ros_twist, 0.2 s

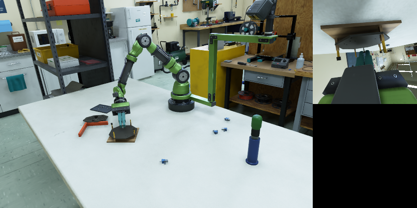R 460 35 60, 42 72 -56, -86 51 1, 6. Camera 946 965 590, -56 -73 -38, -77 63 -6

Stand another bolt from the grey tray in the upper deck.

twist: {linear: {x: -0.005, y: -0.005, z: 0.012}, angular: {x: 0.88, y: -0.56, z: -0.02}}
gripper: {position: 0.004}
